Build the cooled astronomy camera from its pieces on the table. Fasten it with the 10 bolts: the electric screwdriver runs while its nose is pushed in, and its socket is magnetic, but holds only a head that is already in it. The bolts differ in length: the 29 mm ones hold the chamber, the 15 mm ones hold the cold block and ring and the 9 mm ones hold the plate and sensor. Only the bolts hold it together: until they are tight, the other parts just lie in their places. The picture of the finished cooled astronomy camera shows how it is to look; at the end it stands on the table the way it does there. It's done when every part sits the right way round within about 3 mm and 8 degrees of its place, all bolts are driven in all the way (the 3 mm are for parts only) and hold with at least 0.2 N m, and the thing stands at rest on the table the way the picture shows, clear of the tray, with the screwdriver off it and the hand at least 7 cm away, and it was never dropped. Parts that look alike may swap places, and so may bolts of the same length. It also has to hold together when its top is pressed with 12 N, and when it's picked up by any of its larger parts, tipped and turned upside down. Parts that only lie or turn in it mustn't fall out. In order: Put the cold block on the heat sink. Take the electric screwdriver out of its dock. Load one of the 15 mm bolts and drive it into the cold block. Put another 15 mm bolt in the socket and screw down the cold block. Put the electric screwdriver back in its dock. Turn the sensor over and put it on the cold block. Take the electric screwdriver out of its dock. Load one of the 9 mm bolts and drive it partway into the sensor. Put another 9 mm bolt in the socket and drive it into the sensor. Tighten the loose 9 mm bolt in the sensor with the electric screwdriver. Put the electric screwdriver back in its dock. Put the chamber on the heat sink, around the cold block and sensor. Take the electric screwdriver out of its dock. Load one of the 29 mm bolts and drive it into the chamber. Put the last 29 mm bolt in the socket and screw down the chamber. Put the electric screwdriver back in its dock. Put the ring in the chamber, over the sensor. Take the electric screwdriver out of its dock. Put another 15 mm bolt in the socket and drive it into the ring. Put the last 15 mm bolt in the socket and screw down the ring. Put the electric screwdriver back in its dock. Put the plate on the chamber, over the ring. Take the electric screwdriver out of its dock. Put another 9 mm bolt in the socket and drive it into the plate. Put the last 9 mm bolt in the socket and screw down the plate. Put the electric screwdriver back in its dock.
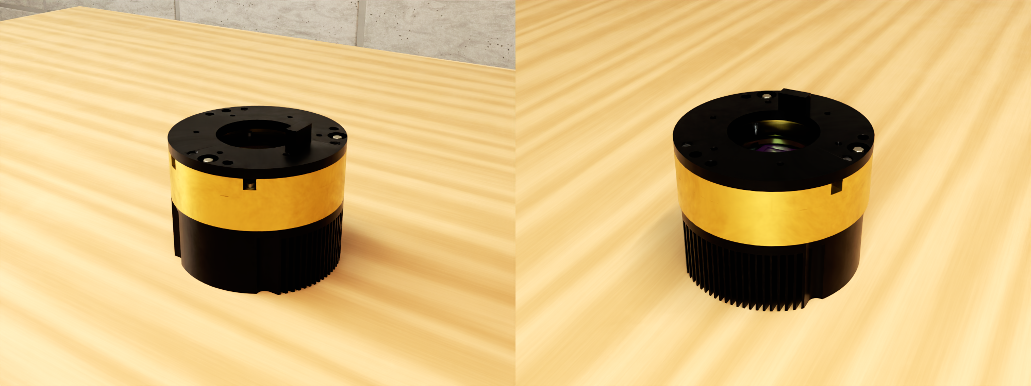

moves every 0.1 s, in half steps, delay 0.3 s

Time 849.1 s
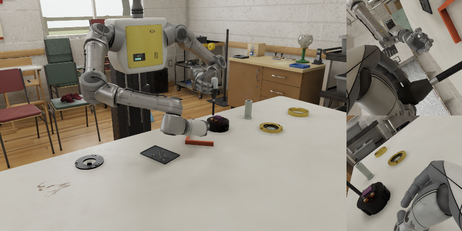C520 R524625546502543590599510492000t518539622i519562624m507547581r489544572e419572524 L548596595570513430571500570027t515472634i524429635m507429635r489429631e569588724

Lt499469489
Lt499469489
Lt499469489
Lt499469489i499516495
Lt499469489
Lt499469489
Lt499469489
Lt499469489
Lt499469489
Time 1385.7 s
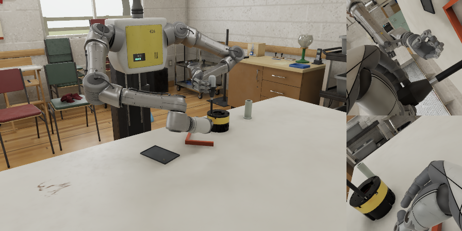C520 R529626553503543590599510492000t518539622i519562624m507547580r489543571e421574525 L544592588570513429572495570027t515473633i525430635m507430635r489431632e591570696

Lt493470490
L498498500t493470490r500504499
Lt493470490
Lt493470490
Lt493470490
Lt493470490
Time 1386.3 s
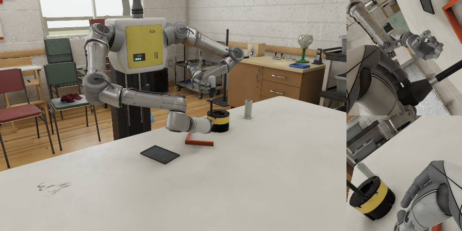C520 R529626553503543590599510492000t518539622i519562624m507547580r489543571e421574525 L544593588570513429572495570027t515473633i525430635m507430635r489431631e590570696

Lt493470490
Lt493470490
Lt493470490
Lt493470490
Lt493470490
Lt493470490
Lt493470490
Lt493470490
Lt493470490
Lt493470490
Lt493470490
Lt493470490
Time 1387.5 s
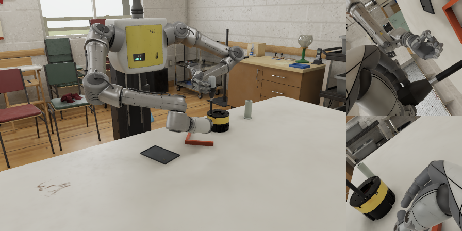C520 R529626553503543590599510492000t518539622i519562624m507547580r489543571e421574525 L544593588570513429572495570027t515473633i525430635m507430635r489431631e590570696

Lt493470490
Lt493470490
Lt493470490
Lt493470490
Lt493470490
Lt493470490
Lt493470490
Lt493470490
Lt493470490m499508497
Lt493470490i499514496
Lt493470490
Lt493470490
Lt493470490
Lt493470490r501505498
Lt493470490
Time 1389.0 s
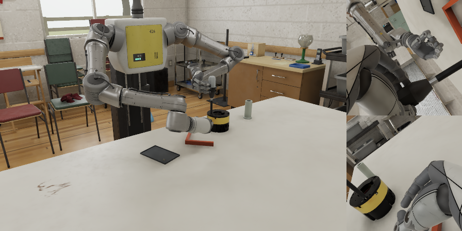C520 R529626553503543590599510492000t518539622i519562624m507547580r489543571e421574525 L544593588570513429572495570027t515473633i526430635m506430635r490431631e590570696

Lt493470490
Lt493470490r500504499
Lt493470490
L498498502t493470490
L498502502t493470490
L496506501t493470490m500509497
L496506501t493470490
L496504501t493471490
L498506502t493471490
Lt493470490
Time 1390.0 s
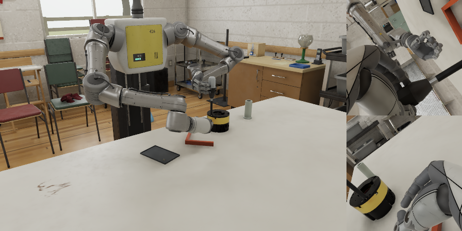C520 R529626553503543590599510492000t518539622i519562624m507547580r489543571e421574525 L544594588570513429571495570027t515473633i526429635m506430635r490430631e590571696

Lt493470490
Lt493470490
L498504502t493471490
Lt493471490
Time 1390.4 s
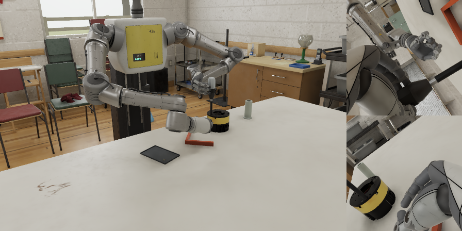C520 R529626553503543590599510492000t518539622i519562624m507547580r489543571e421574525 L543595588570512429572495570027t515473633i526430635m506430635r490430631e590571696

Lt493471490
Lt493470490
Lt493470490
Lt493471490
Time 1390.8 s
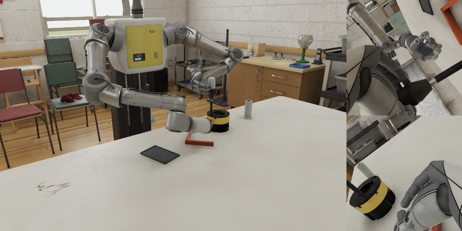C520 R529626553503543590599510492000t518539622i519562624m507547580r489543571e421574525 L543595588570512429572495570027t515473633i526430635m506430635r490430631e590572696

Lt493471490
Lt493471490
Lt493471490
Lt493471490
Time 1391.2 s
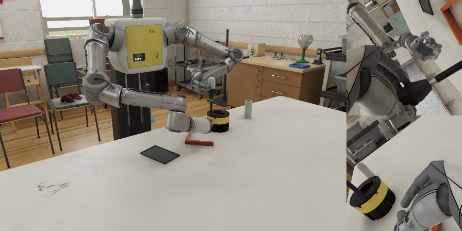C520 R529626553503543590599510492000t518539622i519562624m507547580r489543571e421574525 L543595588570512429572495570027t515473633i526430635m506430635r490430631e590572696

Lt493471490
Lt493471490
Lt493471490
Lt493471490
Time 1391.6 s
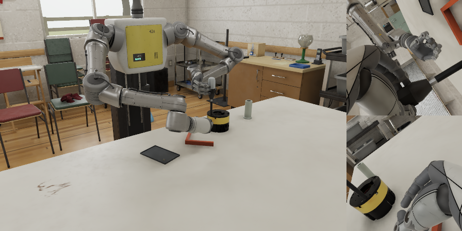C520 R529626553503543590599510492000t518539622i519562624m507547580r489543571e421574525 L543595588570512429572495570027t515473633i526430635m506430635r490430631e590572696

Lt493471490
Lt493471490
Lt493471490
Lt493471490i498515495
Lt493471490
Lt494471490
Lt494471490
Lt494471490
Lt494471490
Lt494471490
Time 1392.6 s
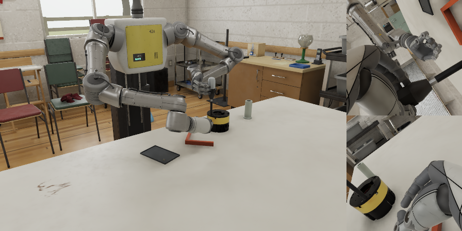C520 R529626553503543590599510492000t518539622i519562624m507547580r489543571e421574525 L543595588570512429572495570027t515473633i525430635m506430635r490430631e590572696

Lt494471490
Lt494471490
Lt494471490
Lt494471490
Lt494471490
Lt494471490
Lt494471490
Lt494471490
Lt494471490
Lt494471490
Lt494471490
Lt494471490
Lt494471490
Lt494471490
Lt494471490
Lt494471490
Lt494471490r499505499
Lt494471490
Lt494471490
Lt494471490
Lt494471490r500506498
Lt494471490
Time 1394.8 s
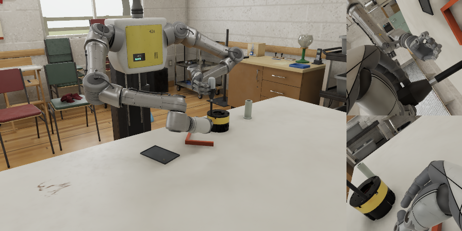C520 R529626553503543590599510492000t518539622i519562624m507547580r489543571e421574525 L543595588570512429572495570027t515473633i525430635m506430635r489431631e590572696

L498504502t494471490
Lt494470490r500505498
L498506502t494470490
Lt494470490
Lt494470490
Lt494470490r500504499
L498506502t494470490
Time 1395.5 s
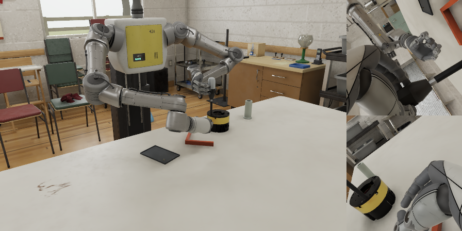C520 R529626553503543590599510492000t518539622i519562624m507547580r489543571e421574525 L543595588570512429572495570027t515473633i525430635m506430635r489431631e590572696

Lt494470490
Lt494470490
Lt494470490
L500506500t494470490
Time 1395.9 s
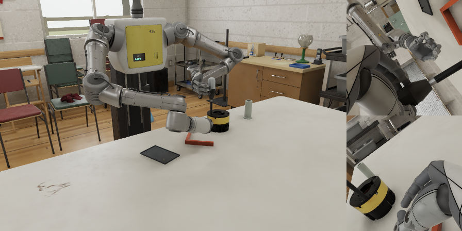C520 R529626553503543590599510492000t518539622i519562624m507547580r489543571e421574525 L543595588570512429572495570027t515473633i525430635m506430635r489431631e590572696

Lt494470490
Lt494470490r501505499
Lt494471490
Lt494471490
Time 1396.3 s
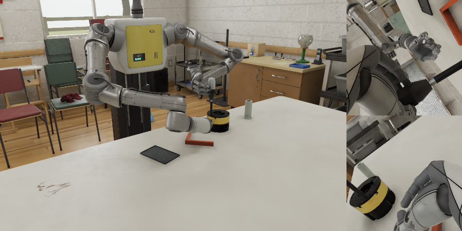C520 R529626553503543590599510492000t518539622i519562624m507547580r489543571e421574525 L543596588570512429572495570027t515473633i525430635m506430635r489431631e590572696

Lt494470490
Lt494470490e443576568
Lt494470490
L499504508t494470490r500506498
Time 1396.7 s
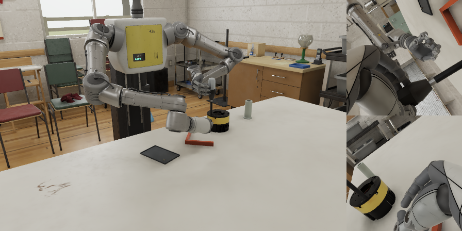C520 R529626553503543590599510492000t518539622i519562624m507547580r489543571e421574525 L543596588570512429572495570027t515473633i525430635m506430635r490431632e590572696

L498506502t494470490
Lt494470490
Lt494470490
Lt494470490
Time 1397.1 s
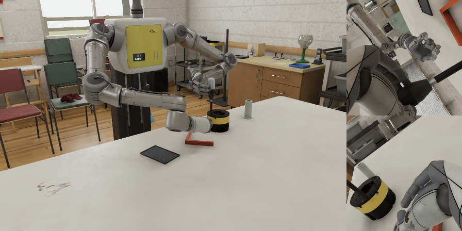C520 R529626554503543590599510492000t518539622i519562624m507547580r489543571e421574525 L543596588570512429572495570027t515473633i525430635m506430635r490431632e582582705

Lt494470490
Lt494470490
Lt494470490
Lt494470490
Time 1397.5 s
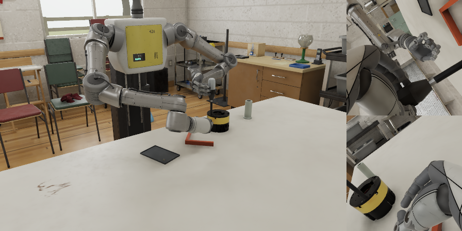C520 R529626554503543590599510492000t518539622i519562624m507547580r489543571e421574525 L543596588570512429572495570027t515473633i525430635m506430635r490431632e582582705

Lt494470490
Lt494472491m500510495e470534526
Lt494471491
Lt494470490m500509496
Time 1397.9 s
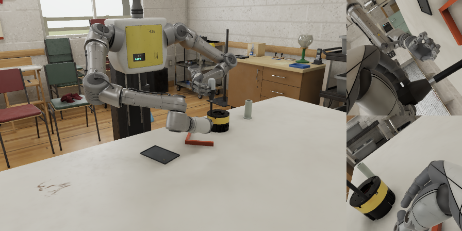C520 R529626553503543590599510492000t518539622i519562624m507547580r489543571e421574525 L544596588570512430571495570027t515472633i525429636m506429636r490430632e582582705

L498506502t494470490m500508497r500505499
Lt494469490
Lt494469490
Lt494469490
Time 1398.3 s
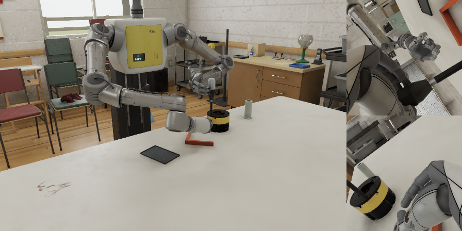C520 R529626554503543590599510492000t518539622i519562624m507547580r489543571e421574525 L543596588570512429572495570027t515474634i525430635m507430635r490431631e579586708

Lt494469490
L500506502t494469490
Lt494469490
Lt494469490
Lt494469490
Lt494469490
Lt494469490e466532521
Lt495469490
L497502504t495469490
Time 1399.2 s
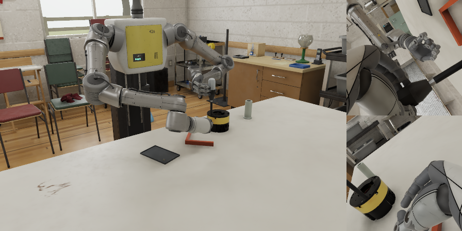C520 R529626553503543590599510492000t518539622i519562624m507547580r489543571e421574525 L543596588570512429572495570027t515474634i525430635m507430635r490431632e578586709

L498500502t495469490
L500494500t495470490
L500488500t495470490
L498482502t495470490
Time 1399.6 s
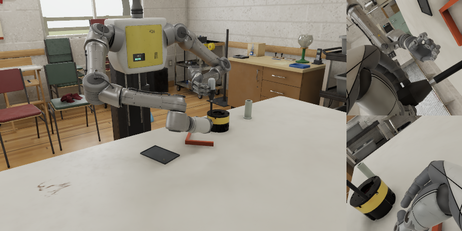C520 R529626554503543590599510492000t518539622i519562624m507547580r489543571e421574525 L543596588570512429572495570027t515474634i525430635m507430635r490431632e574590711

L498478502t495470490
L498480502t495470490i498514496
L498484502t495470490r499506498
L496490501t495470490
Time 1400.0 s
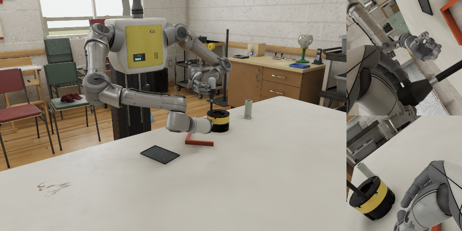C520 R529626553503543590599510492000t518539622i519562624m507547580r489543571e421574525 L544594588570513429572495570027t515474634i525430635m507430635r490431632e576589710

Lt495470490
Lt495470490
Lt495470490
Lt495470490
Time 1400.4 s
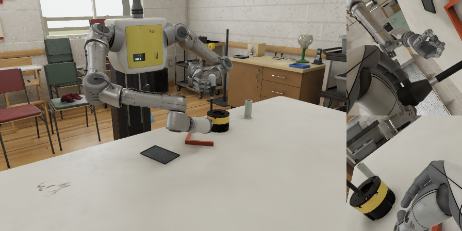C520 R529626553503543590599510492000t518539622i519562624m507547580r489543571e421574525 L544591588570513429572495570027t515474634i525430635m507430635r489431632e576588710

Lt495470490
Lt495470490
Lt495470490
Lt495470490
Lt495470490
Lt495470490
Lt495470490
Lt495470490
Lt495470490
Lt495470490
Lt495470490
Lt495470490
Lt495470490
Lt495470490m499508497
Lt495470490
Lt495470490
Lt495470490
Lt495470490
Lt495470490
Lt495470490
Lt495470490
Lt495470490
Lt495470490
Lt495470490
Lt495470490
Lt495470490
Lt495470490
Lt495470490
Lt495470490
Lt495470490
Lt495470490
Lt495470490
R494490497498502502500 L501492496t495470490
R487480490493502505500 L506482487t495470490
R475466478482502509500 L511470471t495470490i498515495
R462454470473504516500e470404459 L517460458t495470490e529482444
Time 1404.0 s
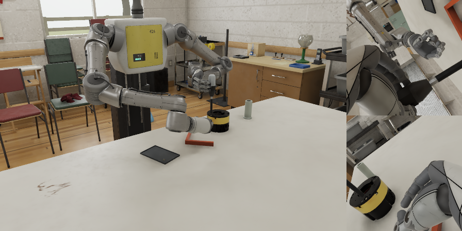C520 R529626553503543590599510492000t518539622i519562624m507547580r489543571e421573525 L544591588570513429572495570027t515474634i525430635m506430635r489431632e577588709

R450448458465506519500 L519452452t495470490
R441452446458508522500 L521450453t495470490
R435464439454510521500e463366476 L518456460498498500500t495470490
R431478437451512519500 L512468472t495470490e518480462
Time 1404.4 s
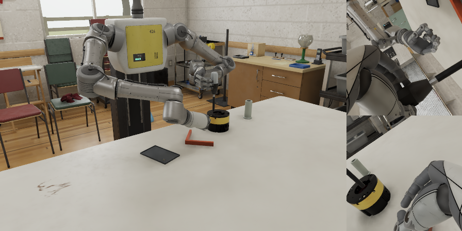C520 R525620549502554584598516488000t518539622i519562624m507547580r489543571e416562519 L546586582570513429572495570027t515474634i525430635m506430635r489431632e580586703

R431498437451512515500 L506482487t495470490
R431518439452512511500 L501492496t495470490
R434536445455512505500 Lt494470490
R439548450457510501500 Lt494470490
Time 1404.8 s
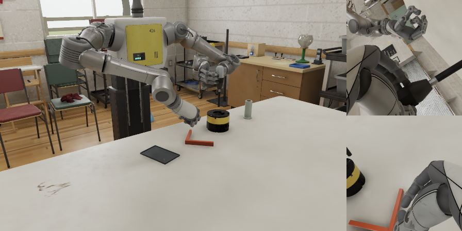C520 R512614535498578563593524473000t518539622i519562624m507547580r489543571e407534514 L551578573570512430571496570027t515474634i525430635m506430635r489431632e585581693

R443562453462508498500 L498498502t494470490
R448570454464508496500 Lt494470490
R454574458470506495500 Lt494470490
R459570465475504494500 Lt494470490
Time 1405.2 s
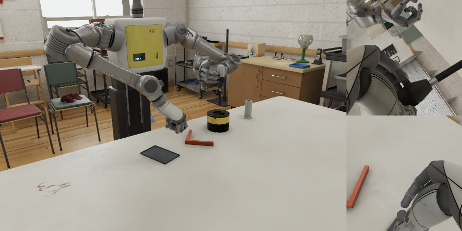C520 R496623520498595531589516457000t518539622i519562624m507547580r489543571e393534515 L551577572570512430571496570027t515474634i525430635m506430635r489431632e586580692

R469556475481504495500 Lt494470490
R478540482486502496500 Lt494470490
R489524492 Lt494470490
Lt494470490
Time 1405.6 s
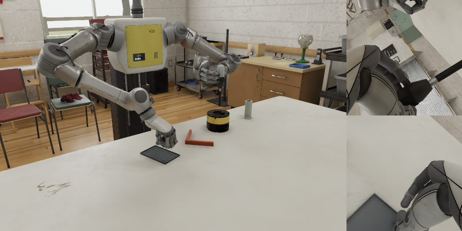C520 R487637511502599511588504452000t518539622i519562624m507547580r489543571e383549519 L551577572570512430571496570027t515474634i525430635m506430635r489431632e586580692

R498502502498502500500 Lt494470490
Lt494470490
Lt494470490
R500498500 Lt494470490m500507498
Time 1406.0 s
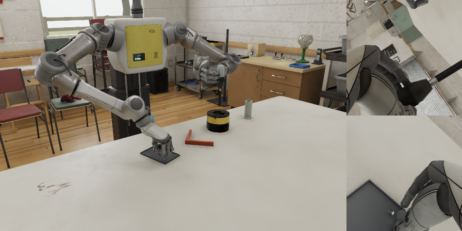C520 R486642509503600507587501451000t518539622i519562624m507547580r489543571e382553520 L551577572570512430571496570027t515474634i525430635m506430635r489431632e586580692

Lt494470490
Lt494470490
Lt494470490
Lt494470490
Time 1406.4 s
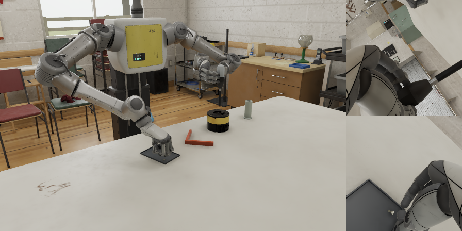C520 R486642509503600506587500451000t518539622i519562624m507547580r489543571e381553520 L551577572570512430571496570027t515474634i525430635m506430635r489431632e586581692

Lt494470490
Lt494470490
Lt494470490
Lt494470490
Lt494470490m500508497
Lt494470490
Lt494470490
Lt494470490
Lt494470490
Lt494470490
Lt494470490
Lt493470490
Ri500501500 Lt493470490
R499502506 Lt493470490
R500508512 Lt493470490r501505498
R502514514 Lt493470490
R504518515 Lt493470490
R504518511 Lt493470490
R501514506 Lt493470490
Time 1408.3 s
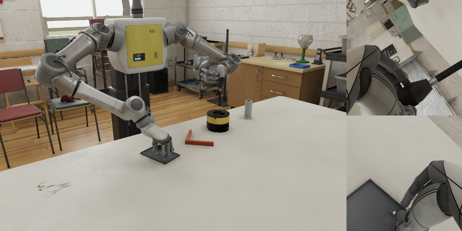C520 R486643510503600506587500451000t518539622i519562624m507547580r489543571e382555521 L551577572570512430571496570027t515474634i525430635m506430635r489431631e586581692

R499510504 Lt493470490
R499506504 Lt493470490
Lt493470490
Lt493470490
